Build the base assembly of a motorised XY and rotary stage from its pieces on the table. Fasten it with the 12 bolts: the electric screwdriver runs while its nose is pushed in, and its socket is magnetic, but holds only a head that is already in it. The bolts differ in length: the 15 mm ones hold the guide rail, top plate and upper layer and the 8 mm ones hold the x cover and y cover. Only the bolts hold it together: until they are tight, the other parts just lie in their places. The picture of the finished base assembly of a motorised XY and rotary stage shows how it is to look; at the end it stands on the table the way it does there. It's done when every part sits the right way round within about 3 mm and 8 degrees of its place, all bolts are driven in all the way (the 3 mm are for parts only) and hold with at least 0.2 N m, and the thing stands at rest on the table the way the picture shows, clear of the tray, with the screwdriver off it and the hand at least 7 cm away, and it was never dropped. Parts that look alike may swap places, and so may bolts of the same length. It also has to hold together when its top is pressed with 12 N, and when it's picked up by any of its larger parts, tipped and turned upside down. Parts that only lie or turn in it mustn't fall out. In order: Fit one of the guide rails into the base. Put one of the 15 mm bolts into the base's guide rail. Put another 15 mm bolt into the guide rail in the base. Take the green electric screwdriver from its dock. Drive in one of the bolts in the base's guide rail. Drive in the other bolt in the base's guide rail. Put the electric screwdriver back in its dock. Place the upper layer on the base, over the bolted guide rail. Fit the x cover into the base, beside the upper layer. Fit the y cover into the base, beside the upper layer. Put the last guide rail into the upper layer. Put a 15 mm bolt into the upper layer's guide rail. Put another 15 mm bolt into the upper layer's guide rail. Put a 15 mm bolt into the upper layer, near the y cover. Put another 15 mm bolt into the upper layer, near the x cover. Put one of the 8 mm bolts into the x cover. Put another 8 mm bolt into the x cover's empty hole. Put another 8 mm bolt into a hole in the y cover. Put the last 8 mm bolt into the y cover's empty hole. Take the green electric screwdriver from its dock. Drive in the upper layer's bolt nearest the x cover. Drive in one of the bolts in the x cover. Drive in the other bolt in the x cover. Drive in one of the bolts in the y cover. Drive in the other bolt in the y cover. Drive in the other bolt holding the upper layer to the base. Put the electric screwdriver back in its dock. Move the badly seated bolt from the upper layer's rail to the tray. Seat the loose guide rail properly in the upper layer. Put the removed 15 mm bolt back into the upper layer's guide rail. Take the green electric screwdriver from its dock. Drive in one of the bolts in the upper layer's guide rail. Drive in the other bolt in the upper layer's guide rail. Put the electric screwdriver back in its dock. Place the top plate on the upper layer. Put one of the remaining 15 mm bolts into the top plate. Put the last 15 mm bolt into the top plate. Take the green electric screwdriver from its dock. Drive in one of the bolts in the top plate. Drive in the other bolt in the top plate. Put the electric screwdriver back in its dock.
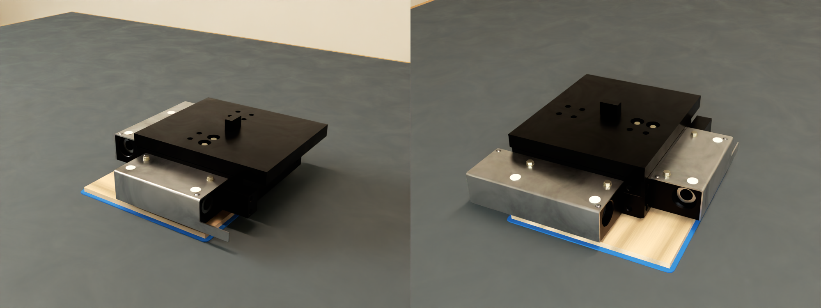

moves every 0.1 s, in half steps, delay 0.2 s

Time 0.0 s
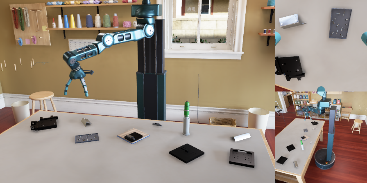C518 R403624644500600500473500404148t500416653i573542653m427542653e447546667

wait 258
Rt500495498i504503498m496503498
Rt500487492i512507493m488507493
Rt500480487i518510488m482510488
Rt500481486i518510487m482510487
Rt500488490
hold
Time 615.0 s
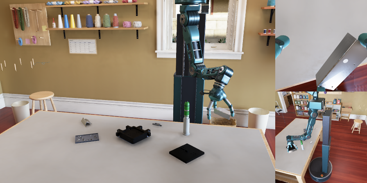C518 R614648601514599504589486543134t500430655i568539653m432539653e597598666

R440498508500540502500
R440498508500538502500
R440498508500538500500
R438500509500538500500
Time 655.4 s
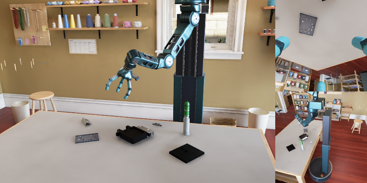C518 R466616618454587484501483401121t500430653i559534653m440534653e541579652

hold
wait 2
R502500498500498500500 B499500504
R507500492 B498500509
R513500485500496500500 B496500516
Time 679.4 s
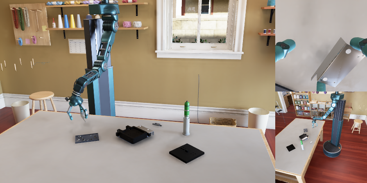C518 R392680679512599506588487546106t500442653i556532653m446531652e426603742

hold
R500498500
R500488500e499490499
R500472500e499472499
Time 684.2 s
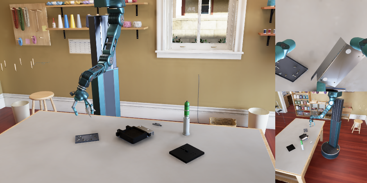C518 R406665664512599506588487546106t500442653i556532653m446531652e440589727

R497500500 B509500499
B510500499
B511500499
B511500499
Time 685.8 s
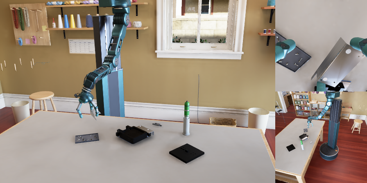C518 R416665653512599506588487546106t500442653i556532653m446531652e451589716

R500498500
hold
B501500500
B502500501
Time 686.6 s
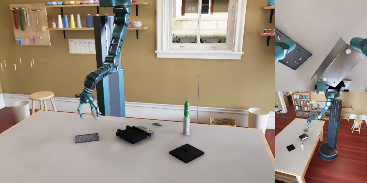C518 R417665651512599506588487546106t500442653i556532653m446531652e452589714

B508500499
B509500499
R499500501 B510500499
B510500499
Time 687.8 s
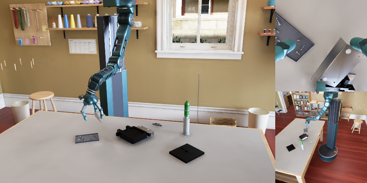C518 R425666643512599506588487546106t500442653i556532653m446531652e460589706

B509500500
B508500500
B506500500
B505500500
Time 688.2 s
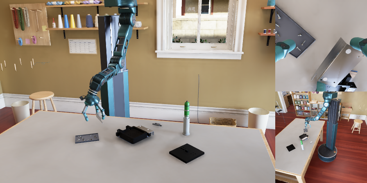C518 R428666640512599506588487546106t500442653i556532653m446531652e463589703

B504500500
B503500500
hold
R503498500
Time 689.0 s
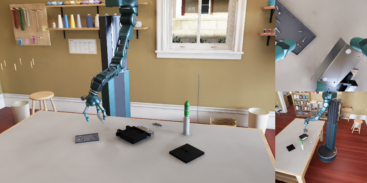C518 R430665638512599506588487546106t500442653i556532653m446531652e465589701

B507500500
R500500500 B508500499
B509500499
B509500499
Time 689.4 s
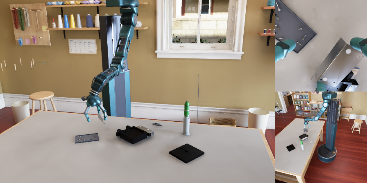C518 R431666637512599506588487546106t500442653i556532653m446531652e466589700

B509500500
B510500500
B511500500
B512500500
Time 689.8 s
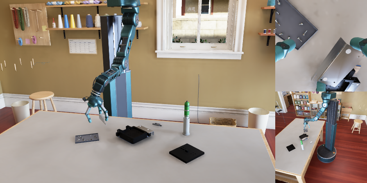C518 R434666634512599506588487546106t500442653i556532653m446531652e468589697

B511500500
B511500500
B511500499
B511500500
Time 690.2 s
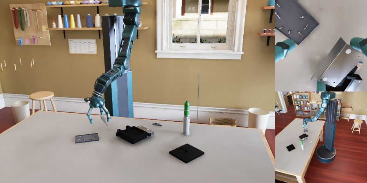C518 R437666630512599506588487546106t500442653i556532653m446531652e472589694

B510500500
B508500500
B508500500
B507500500
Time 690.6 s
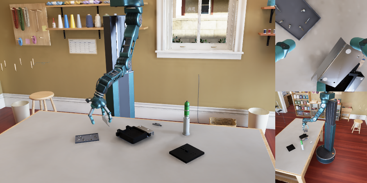C518 R440666627512599506588487546106t500442653i556532653m446531652e475589690

B506500500
B504500500
B503500500
hold
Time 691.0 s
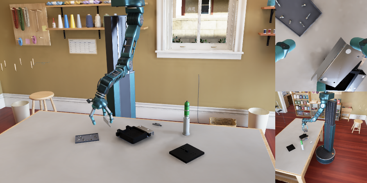C518 R442666625512599506588487546106t500442653i556532653m446531652e477589688

B501500500
B503500501
B505500501
B507500500
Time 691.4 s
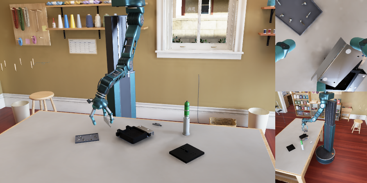C518 R442666625512599506588487546106t500442653i556532653m446531652e477589688

B508500500
B510500500
B509500500
B507500499
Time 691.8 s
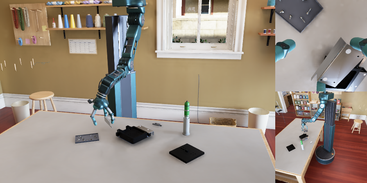C518 R444666623512599506588487546106t500442653i556532653m446531652e479589686

R497498500 B504500499
R499498501
hold
hold
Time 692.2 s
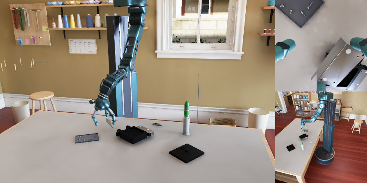C518 R446666620512599506588487546106t500442653i556532653m446531652e481589684

hold
R501500499
hold
hold
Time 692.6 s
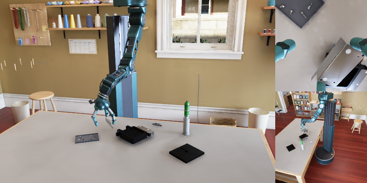C518 R446665621512599506588487546106t500442653i556532653m446531652e481589684

hold
hold
hold
hold
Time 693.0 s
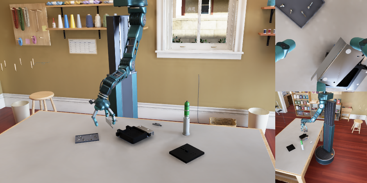C518 R446666620512599506588487546106t500442653i556532653m446531652e481589684

hold
hold
hold
hold
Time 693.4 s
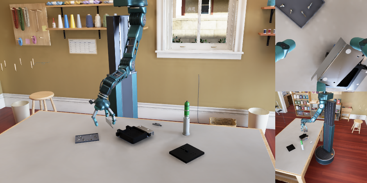C518 R446666620512599506588487546106t500442653i556532653m446531652e481589684

hold
hold
hold
hold
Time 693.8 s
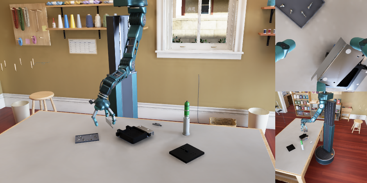C518 R446666620512599506588487546106t500442653i556532653m446531652e481589684

hold
hold
hold
hold
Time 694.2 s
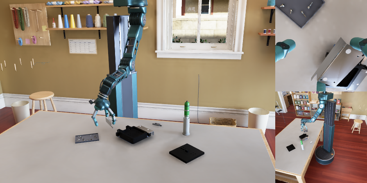C518 R446666620512599506588487546106t500442653i556532653m446531652e481589684

hold
hold
hold
hold
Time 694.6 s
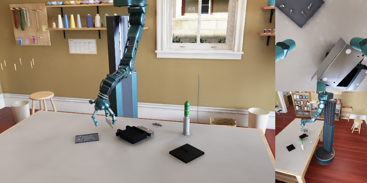C518 R446666620512599506588487546106t500442653i556532653m446531652e481589684

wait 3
R503500503500506500500
R507502504500514500500
R510504507501522501500
R512504510500528503500
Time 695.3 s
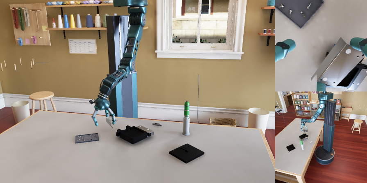C518 R446666621512599506589487543106t500442653i556532653m446531652e481589684

R515504510500534503500
R518504513501538501500
R518504513501540501500
R517506512501540501500
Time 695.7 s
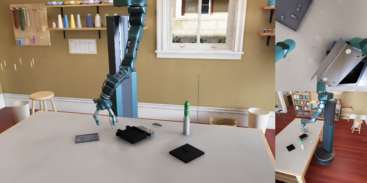C518 R449667622511599503596488523106t500442653i556532653m446531652e483590684

R517506512500540503500
R517504512500538503500
R517506515501538501500
R517506512501540501500
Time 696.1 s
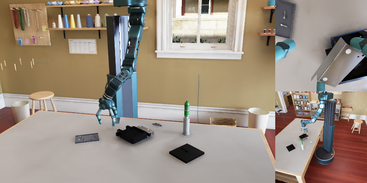C518 R452668625510599500599490495106t500442653i556532653m446531652e485591684

R517506512501540501500
R517504512501540501500
R518504513501538501500
R517504512501538501500
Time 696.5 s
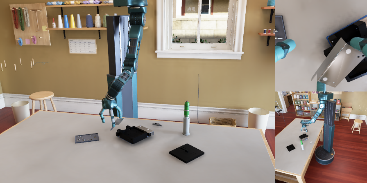C518 R456669628509600498594491468106t500442653i556532653m446531652e486590683

R518506513501538501500
R517504512501538501500
R517504512501534501500
R513502507500530503500
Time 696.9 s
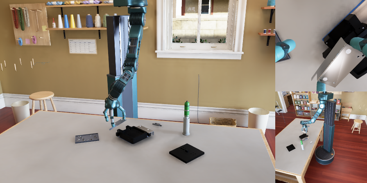C518 R459670630506600496582493443106t500442653i556532653m446531652e487590682

R511504506501522501500
R507502504500516500500
hold
hold
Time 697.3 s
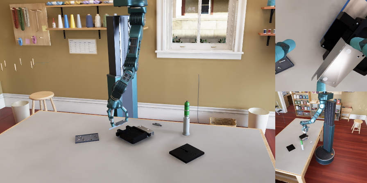C518 R462671632504600496569494428106t500442653i556532653m446531652e488590682

hold
hold
hold
hold
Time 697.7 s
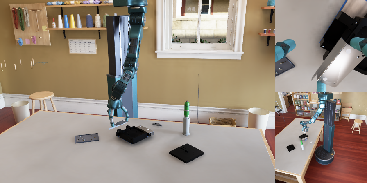C518 R462671632504600495568494427106t500442653i556532653m446531652e488590682

hold
hold
hold
hold
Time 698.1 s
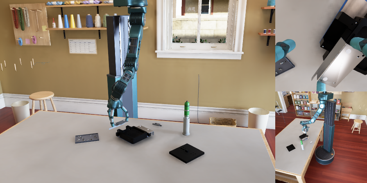C518 R462671632504600495568494427106t500442653i556532653m446531652e488590682

hold
hold
hold
hold
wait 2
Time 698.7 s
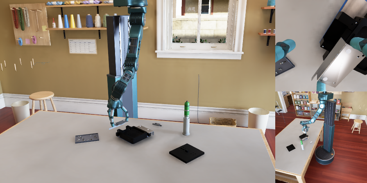C518 R462671632504600495568494427106t500442653i556532653m446531652e488590682

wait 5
R501500504
R504502516501500501500
R509506530
R513510543501500501500
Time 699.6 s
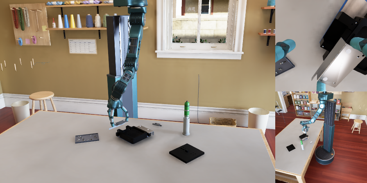C518 R462671632504600495568494427106t500442653i556532653m446531652e488590682

R516516549503502503500
R515524539
R512532524
R508538509
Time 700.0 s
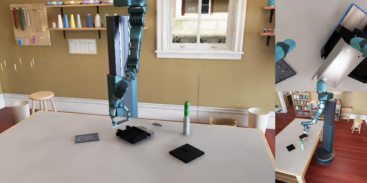C518 R464673640503600497567496426106t500442653i556532653m446531652e490594689

R507538502
R504532496
R503526497
R501514499
